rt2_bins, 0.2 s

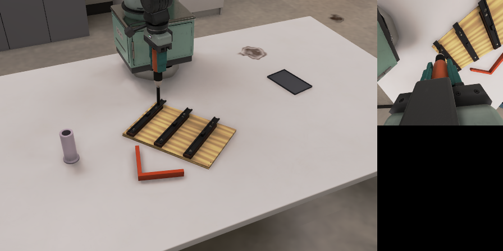R 271 -86 179, 0 0 -100, 99 13 0, 35. Camera 1382 -508 884, -70 34 -63, 42 91 2

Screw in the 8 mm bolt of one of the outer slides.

0 128 127 127 128 128 128 255
